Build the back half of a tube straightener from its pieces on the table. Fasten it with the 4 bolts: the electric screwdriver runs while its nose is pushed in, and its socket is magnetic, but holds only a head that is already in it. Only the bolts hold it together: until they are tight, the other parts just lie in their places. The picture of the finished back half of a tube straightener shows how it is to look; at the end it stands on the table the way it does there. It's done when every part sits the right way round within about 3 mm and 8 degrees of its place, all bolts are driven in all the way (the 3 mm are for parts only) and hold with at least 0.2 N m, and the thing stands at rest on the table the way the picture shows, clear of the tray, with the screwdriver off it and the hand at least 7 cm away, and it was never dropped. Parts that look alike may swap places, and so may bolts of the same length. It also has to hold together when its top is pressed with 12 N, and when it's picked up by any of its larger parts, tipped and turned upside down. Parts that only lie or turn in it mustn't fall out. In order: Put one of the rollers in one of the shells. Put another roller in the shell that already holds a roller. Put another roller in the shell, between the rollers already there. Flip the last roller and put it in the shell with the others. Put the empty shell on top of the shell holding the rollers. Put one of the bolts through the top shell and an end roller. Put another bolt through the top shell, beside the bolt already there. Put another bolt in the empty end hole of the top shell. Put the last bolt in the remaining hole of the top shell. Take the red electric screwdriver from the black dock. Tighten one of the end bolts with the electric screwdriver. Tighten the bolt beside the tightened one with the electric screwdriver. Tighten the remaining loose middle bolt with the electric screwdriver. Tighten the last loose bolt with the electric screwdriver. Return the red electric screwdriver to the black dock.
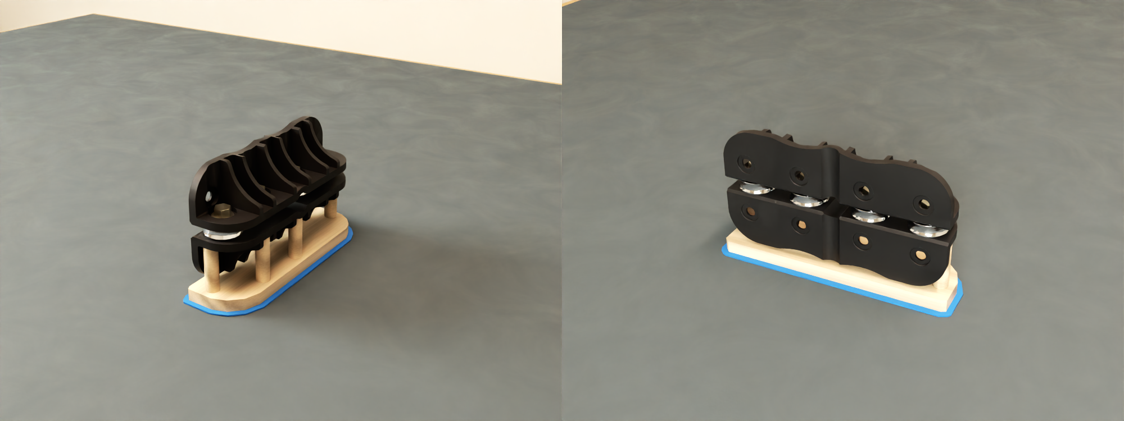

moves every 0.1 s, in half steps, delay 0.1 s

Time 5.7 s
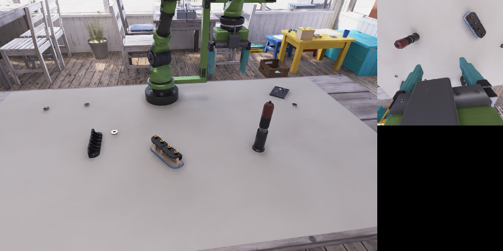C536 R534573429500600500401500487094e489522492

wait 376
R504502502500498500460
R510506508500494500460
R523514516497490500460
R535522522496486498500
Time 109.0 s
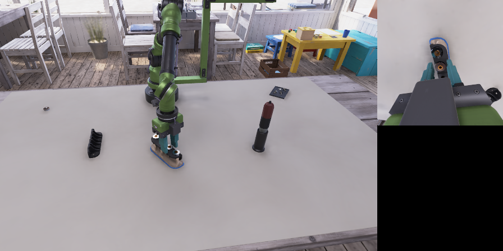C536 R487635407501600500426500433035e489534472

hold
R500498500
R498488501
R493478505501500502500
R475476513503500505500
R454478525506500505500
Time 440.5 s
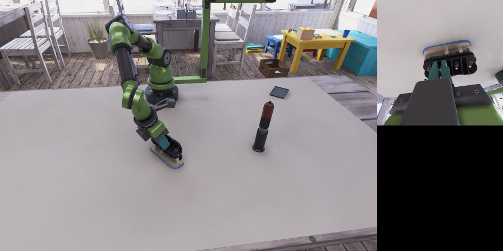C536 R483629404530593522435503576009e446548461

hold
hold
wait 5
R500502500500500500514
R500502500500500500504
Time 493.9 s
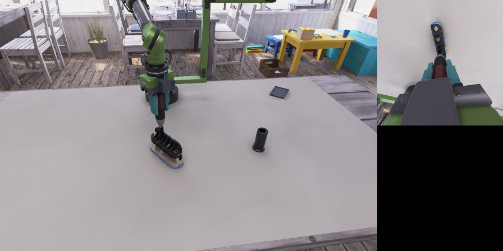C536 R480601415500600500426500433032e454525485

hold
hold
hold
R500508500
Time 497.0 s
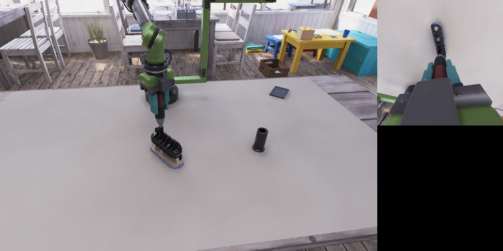C536 R480599414500600500426500433032e454525486

R464484494
R462492509
R472496522
R482500523
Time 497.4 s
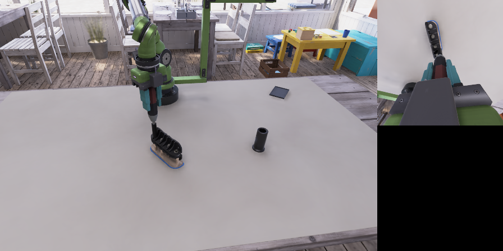C536 R473596415500600500426500433032e454523490

R490500517
R498502514
R502502510
R502502506
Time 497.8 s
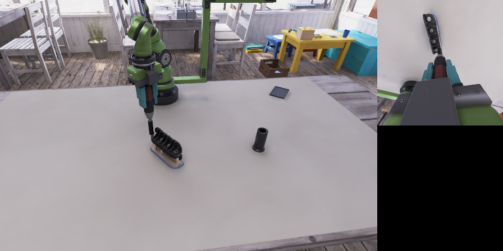C536 R471597418500600500426500433032e454522492

hold
R500498500
hold
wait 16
R502498503
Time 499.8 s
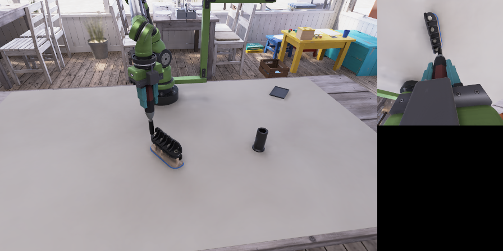C536 R471597419500600500426500433032e455522493

R506500505
R507500507
R510500508
R510500508
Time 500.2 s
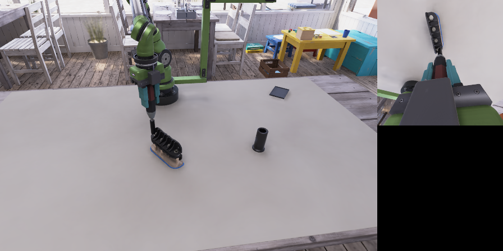C536 R473597420500600500426500433032e455521494

R509502506
R506502505
R502504503
R500504500
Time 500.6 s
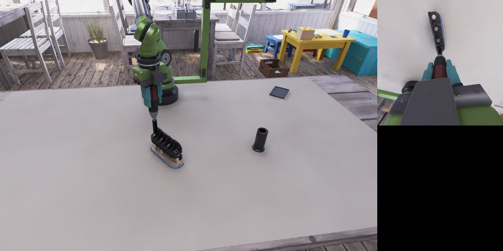C536 R474598421500600500426500433032e456521494

R500504500
R500504500
hold
R500506500
R500506500
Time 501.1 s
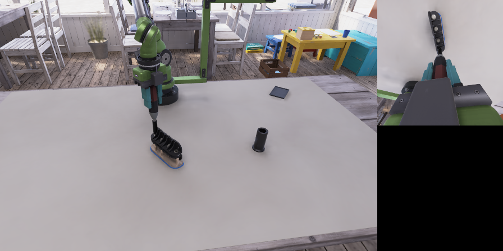C536 R474599421500600500426500433032e456521494

R498508501
hold
R500508500
R500508500
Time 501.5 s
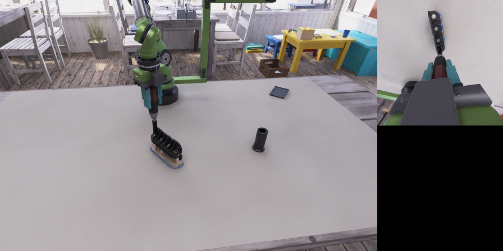C536 R474600421500600500426500433032e456521494

R499506498
R499506498
hold
R500506500
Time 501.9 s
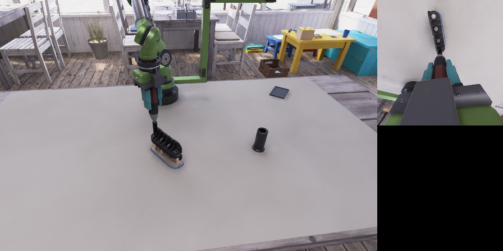C536 R474600421500600500426500433032e455521494

R500508500
hold
hold
R500506500
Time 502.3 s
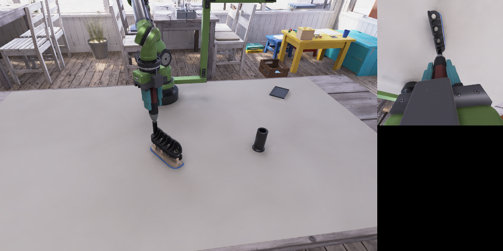C536 R474601421500600500426500433032e455521493

hold
R500508500
hold
R500508500
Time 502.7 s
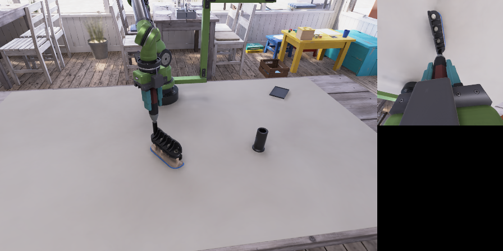C536 R474601421500600500426500433032e455521493

hold
R500508500
R500508500
R500508500e492502499
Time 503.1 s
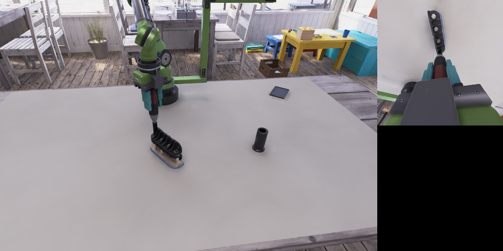C536 R474601421500600500426500433032e455521493

R500508500
hold
R500508500
hold
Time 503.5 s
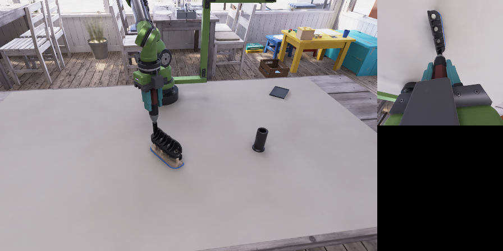C536 R474602421500600500426500433032e454522493

hold
R500508500
hold
hold
